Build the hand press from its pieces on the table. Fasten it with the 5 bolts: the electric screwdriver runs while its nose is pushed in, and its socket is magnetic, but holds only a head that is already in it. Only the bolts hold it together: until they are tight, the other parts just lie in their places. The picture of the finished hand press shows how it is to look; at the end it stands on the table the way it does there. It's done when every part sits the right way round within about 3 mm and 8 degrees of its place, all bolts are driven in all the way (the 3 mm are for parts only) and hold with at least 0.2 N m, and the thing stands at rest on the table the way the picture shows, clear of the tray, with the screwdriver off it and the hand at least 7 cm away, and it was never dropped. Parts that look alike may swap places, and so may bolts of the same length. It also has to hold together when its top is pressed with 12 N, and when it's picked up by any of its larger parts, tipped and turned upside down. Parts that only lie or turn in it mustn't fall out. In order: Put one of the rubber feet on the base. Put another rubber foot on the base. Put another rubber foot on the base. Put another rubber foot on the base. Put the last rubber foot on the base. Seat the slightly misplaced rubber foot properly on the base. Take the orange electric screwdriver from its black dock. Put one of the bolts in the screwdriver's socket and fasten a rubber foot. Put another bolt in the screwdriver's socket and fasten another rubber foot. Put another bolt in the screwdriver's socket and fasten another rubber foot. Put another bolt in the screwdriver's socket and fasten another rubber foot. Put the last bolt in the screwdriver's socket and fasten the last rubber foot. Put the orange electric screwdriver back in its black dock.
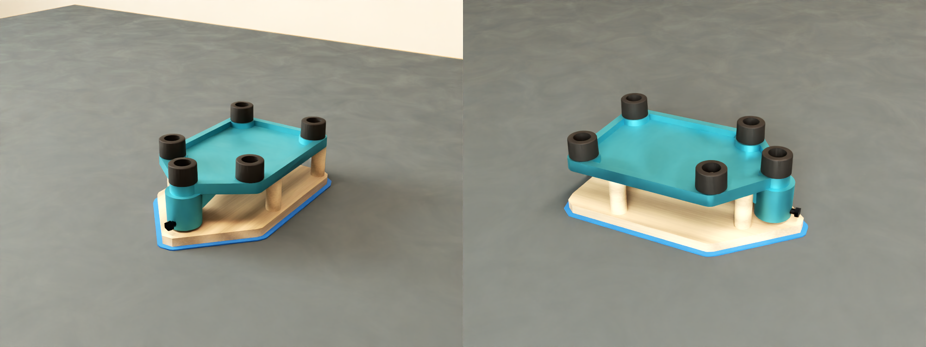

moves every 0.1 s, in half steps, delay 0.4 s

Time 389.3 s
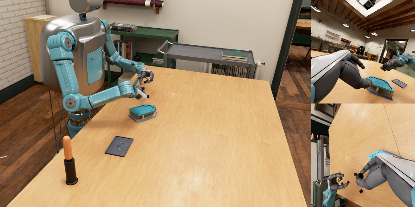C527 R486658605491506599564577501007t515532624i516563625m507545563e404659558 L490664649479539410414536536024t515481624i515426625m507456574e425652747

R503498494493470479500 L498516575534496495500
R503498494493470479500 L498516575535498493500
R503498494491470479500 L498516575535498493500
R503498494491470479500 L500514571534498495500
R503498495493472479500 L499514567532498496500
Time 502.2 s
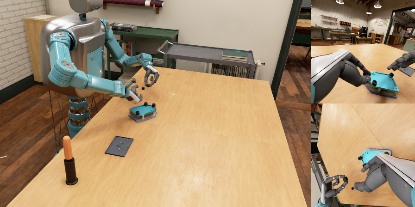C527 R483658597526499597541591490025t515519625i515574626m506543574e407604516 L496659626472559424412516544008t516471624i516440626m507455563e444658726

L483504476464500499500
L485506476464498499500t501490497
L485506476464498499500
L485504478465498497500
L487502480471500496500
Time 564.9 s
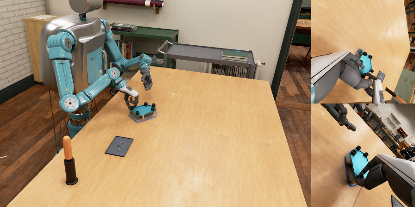C527 R473682595500600500598500481004t516532624i516557624m507545563e396660556 L490658623475500403459409511025t515481624i515426625m506457574e441661719

Rt499509498
R500502498500502500500i501492497
hold
hold
Rt499509497
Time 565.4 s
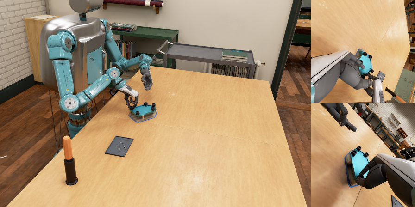C527 R473682596500600501598500481003t517533624i516556625m507545563e394663562 L490658623475500403459409511025t515481624i515426625m506457574e442661719

hold
hold
hold
hold
hold
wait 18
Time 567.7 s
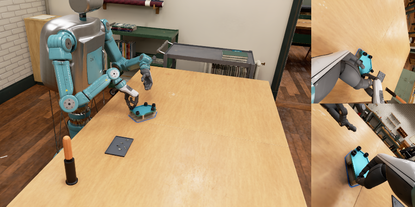C527 R473682596500600501598500481001t517534624i516556625m507545563e394663562 L490658623475500403459409511025t515481624i515426625m506457574e442661719

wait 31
Rt498508497
hold
hold
hold
hold
hold
hold
hold
hold
hold
hold
hold
hold
hold
hold
hold
hold
hold
hold
hold
hold
hold
hold
hold
hold
hold
Rt498508498
hold
hold
R499502496
Rt499503499i500497499
Rt500499500i500501500
hold
Rt500498500i500502500
Rt499498500
Rt499496500i499504500
Rt498490500i499512500m500499505
Rt498490500i499512500m500499506
Rt499495500m500500506
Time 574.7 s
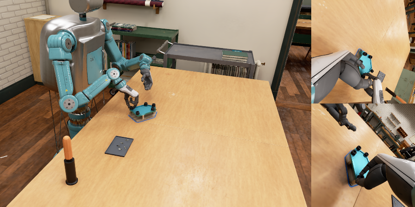C527 R473682595500600500598500481006t517531624i516558625m507545563e393663562 L490658623475500403459409511025t515481624i515426625m506457574e442661719

Rt499500500i500503500m499500506
R500494500m499500505 L500500502499500496500
R500486500t500499501i500502501m500500504 L503500504499500490500
R500478500t500497500i500504500m500500502 L503500506496500482500
R500470500t500497500i500503500 L503500508493500477500
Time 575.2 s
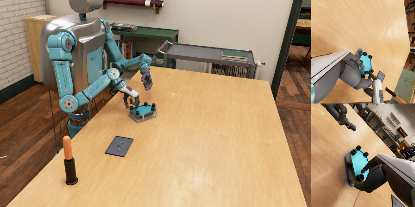C527 R473682595500600500598500480020t515522624i515571625m507544570e393663562 L490658623475500403459409511025t515481624i515426625m506457574e442661719

R501458496m500500501 L501500510492500471500
R505446491 L502500512491500467500
R505456489509498495500 L502500512491500467500
R503476490523494489500 L504500512491500467500
R499492490530494486500 L504500512491500465500
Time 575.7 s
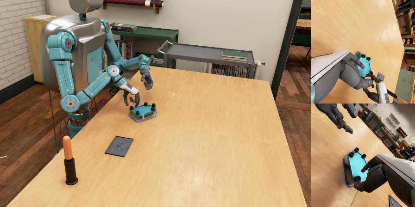C527 R473675595500600500598500480024t515520624i515574625m506544574e397663562 L491658624474500403444418515025t515481624i515426625m506457574e438662722

R499496490532494485500 L504502512489500465500
R501496490534494485500 L504502512489500467500
R502494488534492483500 L504500512491500467500
R502492484532494484500 L502500512491500467500
R502490484532494484500 L502500512489500467500
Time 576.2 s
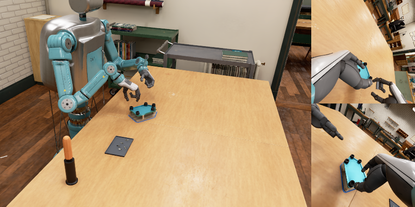C527 R474669593509598520599494484024t515520624i515574625m506544574e391662559 L491658628474500403422441521025t515481624i515426625m506457574e432662727

R504492485532494485500 L501500510489500467500
R504494487532494485500 L501500510491500465500
R504494487534494483500 L504500512491500465500
R504492485534494483500 L504500512491500467500
R504494485532494484500 L504500512491500467500
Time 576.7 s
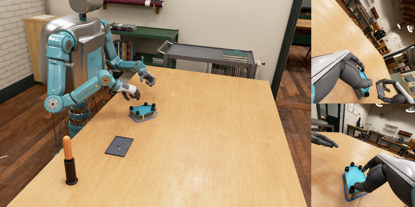C527 R475666590520585548598485487024t515520624i515574625m506544574e378660554 L492658631474500403408469525025t515481624i515426625m506457574e428661731

R504494485532494485500 L503500510489500465500
R504494487532492485500 L503500510489500465500
R504494487532492484500 L504500512491500465500
R504494487534494483500 L504500512491500465500
R504494487534494485500 L502500512491500465500
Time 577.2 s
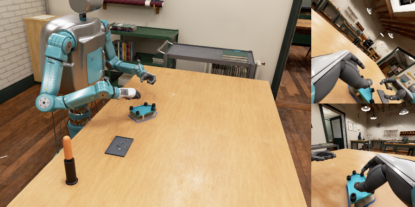C527 R476664588527564572596475487024t515520624i515574625m506544574e371658551 L493658634474500403403500526025t515481624i515426625m506457574e424663729

R504496487532494485500 L501500510492500469500
R507494489532494484500 L501500508493500475500e501504480
R507494489534494483500 L501500506495500480500
R505494489534494485500 L501500504496500486500e510498501
R505494491528494486500 L502500502499500492500
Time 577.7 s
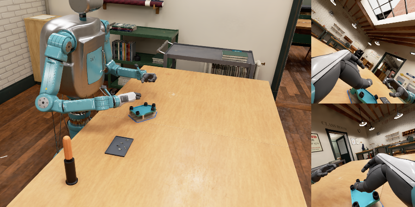C527 R478661585529536589593466484024t515520624i515574625m506544574e371660555 L494658637475500403408532524025t515481624i515426625m506457574e419666718

R503496494525494489500 L502502500499500496500
R503496495519496491500 L500500500
R503498495513496494500
R502498498
hold
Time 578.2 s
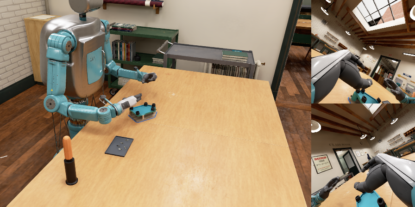C527 R479658583527507596588459478024t515520624i515574625m506544574e378664564 L494658638475500403412542523025t515481624i515426625m506457574e421666717

R500500500502500500500
hold
hold
hold
hold
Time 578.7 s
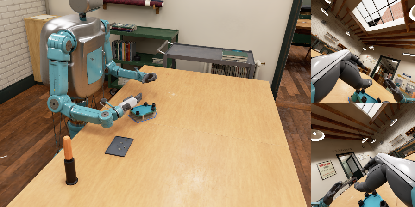C527 R479658582525500597588458477024t515520624i515574625m506544574e381665566 L494658638475500403412543523025t515481624i515426625m506457574e421666717

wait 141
R500500500498500500500
R500502500494500501500
R500502498488500500500
R500504498480500501500
R500504498474500502500
R499504496468502502500
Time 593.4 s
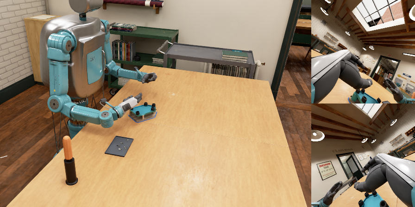C527 R479658582525501597588458477024t515520624i515574625m506544574e381665565 L494658638475500403412543523025t515481624i515426625m506457574e421666717

R499504496466502501500
R499506496464500501500
R499506496464500501500
R499506496464500501500
R500506498464500503500e491480461
